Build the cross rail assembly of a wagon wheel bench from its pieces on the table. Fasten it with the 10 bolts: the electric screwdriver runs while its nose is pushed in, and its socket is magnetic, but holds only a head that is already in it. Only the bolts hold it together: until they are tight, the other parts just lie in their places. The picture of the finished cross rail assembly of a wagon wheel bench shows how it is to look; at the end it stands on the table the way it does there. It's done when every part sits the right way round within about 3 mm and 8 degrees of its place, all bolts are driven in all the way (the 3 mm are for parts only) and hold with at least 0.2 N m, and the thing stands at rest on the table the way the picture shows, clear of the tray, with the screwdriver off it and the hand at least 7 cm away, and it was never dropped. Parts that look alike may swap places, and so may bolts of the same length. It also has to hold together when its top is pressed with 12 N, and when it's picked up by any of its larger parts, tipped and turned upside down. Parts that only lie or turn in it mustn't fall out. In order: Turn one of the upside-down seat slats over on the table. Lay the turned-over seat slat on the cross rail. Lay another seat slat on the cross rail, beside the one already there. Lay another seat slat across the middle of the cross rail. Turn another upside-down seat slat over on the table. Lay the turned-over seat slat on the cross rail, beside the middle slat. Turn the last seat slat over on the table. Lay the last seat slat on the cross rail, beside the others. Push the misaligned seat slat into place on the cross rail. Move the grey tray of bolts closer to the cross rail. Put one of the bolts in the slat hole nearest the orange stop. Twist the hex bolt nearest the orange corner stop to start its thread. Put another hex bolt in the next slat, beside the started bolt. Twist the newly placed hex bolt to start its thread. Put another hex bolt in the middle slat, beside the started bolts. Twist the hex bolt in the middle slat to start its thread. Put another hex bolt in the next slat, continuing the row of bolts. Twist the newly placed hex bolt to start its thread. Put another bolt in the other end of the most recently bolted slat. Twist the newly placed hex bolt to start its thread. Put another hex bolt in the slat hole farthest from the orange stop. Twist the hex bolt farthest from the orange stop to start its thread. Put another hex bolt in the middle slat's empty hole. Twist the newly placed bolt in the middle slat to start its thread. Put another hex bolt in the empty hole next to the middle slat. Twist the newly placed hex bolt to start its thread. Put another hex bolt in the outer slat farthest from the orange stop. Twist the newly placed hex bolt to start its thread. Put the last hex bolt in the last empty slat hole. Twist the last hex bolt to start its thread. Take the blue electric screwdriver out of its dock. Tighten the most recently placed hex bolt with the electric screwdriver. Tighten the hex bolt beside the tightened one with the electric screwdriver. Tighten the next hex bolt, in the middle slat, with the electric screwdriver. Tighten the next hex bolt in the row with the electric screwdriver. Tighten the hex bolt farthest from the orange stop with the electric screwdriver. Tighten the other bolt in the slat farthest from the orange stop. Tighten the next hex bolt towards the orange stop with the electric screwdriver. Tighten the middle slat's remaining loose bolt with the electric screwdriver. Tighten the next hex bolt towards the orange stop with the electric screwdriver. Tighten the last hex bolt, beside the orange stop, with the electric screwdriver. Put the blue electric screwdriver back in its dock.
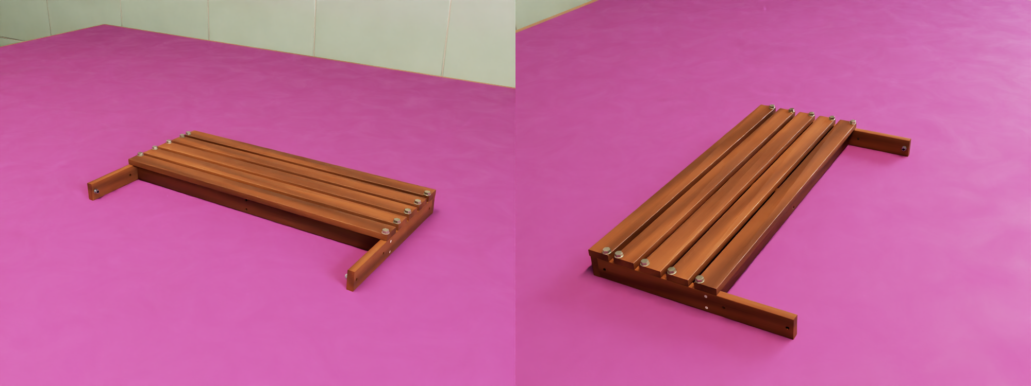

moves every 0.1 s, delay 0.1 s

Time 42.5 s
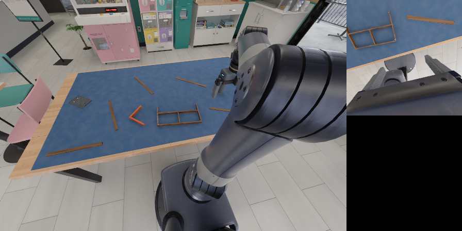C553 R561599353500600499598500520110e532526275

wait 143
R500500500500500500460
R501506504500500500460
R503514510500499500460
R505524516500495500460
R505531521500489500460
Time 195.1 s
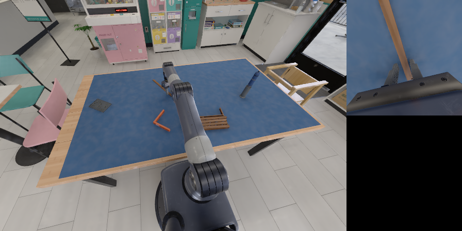C553 R492668439500600499577500563032e511594358

hold
hold
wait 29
R502497497500501500503
R507493492
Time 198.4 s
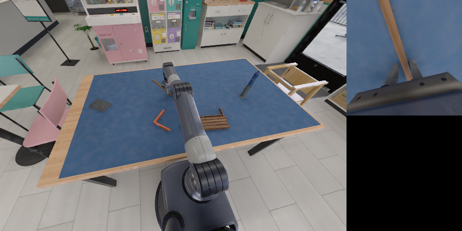C553 R492668439500600499577500563033e511593358

R512487486501500500495
R517482481
R518487479
R514502484
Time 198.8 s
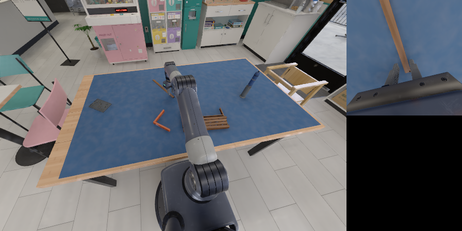C553 R498662433500600501578499563030e515576352

R508513490
R504515495
R502510498
R501504499
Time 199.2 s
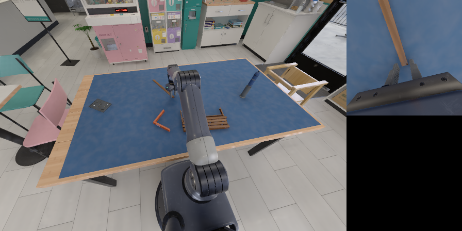C553 R501668429500600500578500563030e516575352

hold
hold
R500499499
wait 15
R500501500
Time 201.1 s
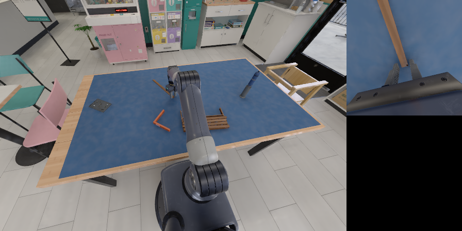C553 R501668429500600500578500563030e516575352

R500502500
R501503499
R501502499
hold
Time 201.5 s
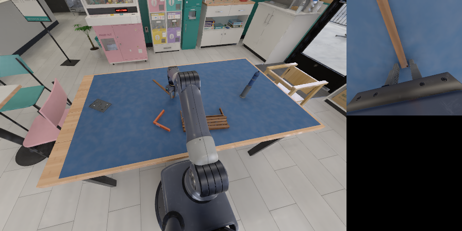C553 R501670429500600500578500563030e516576353

hold
R500499499500500500496
hold
R501499499500500500496
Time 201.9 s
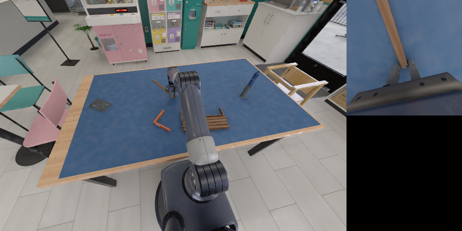C553 R501670429500600500578500563026e516576353

hold
R501499499500500500496
hold
R500499500500500500496
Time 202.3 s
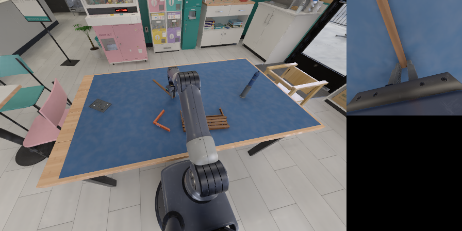C553 R501670429500600500578500563019e516576353

hold
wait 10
R501498499
R501489499
R502478499
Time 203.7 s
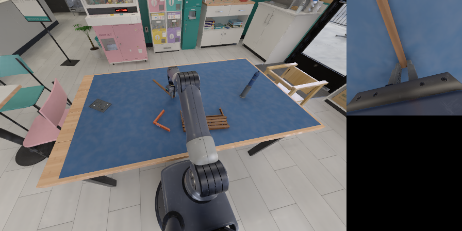C553 R501669429500600500578500563018e516576352

R511468497498497499500
R523464494496494497500
R535468492495491496500
R544473491494488494500
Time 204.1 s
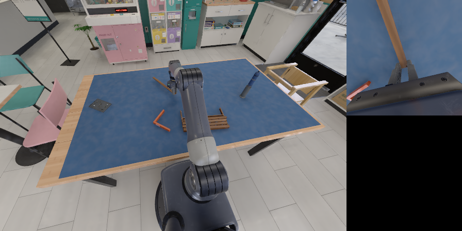C553 R508655428503600496574500568018e520569350

R549476490494487493500
R549475490495488493500
R548475489495488492500
R548475489494487491500
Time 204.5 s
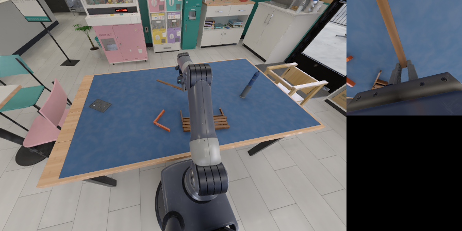C553 R528645423514598489559500580018e527564347

R547475489494488491500
R548473490495488490500
R547471490495488489500
R547469490495488488500
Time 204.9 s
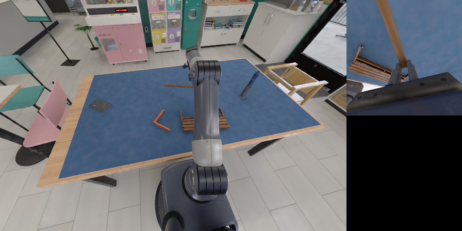C553 R549633419530594485543500590018e532559344

R546468490496488487500
R544467490496489486500
R542466491496490485500
R539466492496490485500
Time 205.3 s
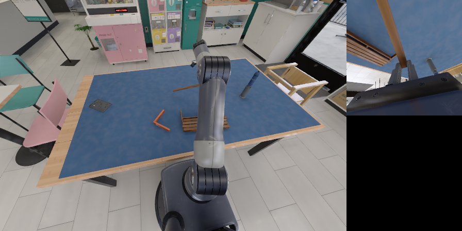C553 R569619415550585486527500596018e535553339

R535467493497491484500
R532467494498491483500
R527468494498493483500
R524468495498494483500
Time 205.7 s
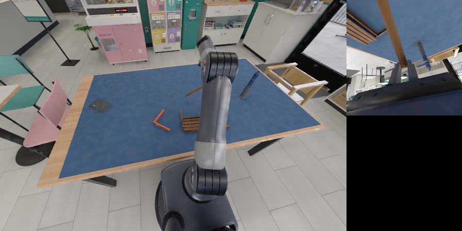C553 R584605412571570490513500599018e536548334

R518471496498495482500
R513474497499497482500
R508475497499498481500
R505477497499499481500
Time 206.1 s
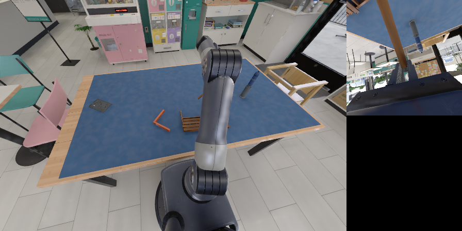C553 R591592411587548494507500600018e535545332

R502481498499500481500
R501485499499500482500
R501489499499500482500
R501493499499500482500
